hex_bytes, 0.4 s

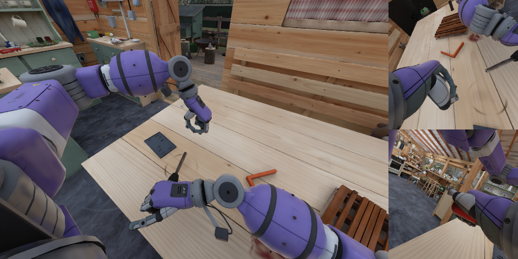R -117 412 102, -58 81 -8, -81 -58 9, 0, tips 68 94 79, 21 44 83, 5 38 77, -11 36 70. L 0 347 348, -24 97 -2, -93 -23 29, 0, tips 19 -41 106, 20 -53 107, 7 -45 63, -10 -43 55. Base. Head 36 44. Camera 507, 0 69 72, 100 0 0

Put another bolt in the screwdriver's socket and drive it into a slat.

7667A27A392D84C860FFF800800800800800800800800800800800800800800800800800800FEB800800800800800800800800800800800800800800800800800
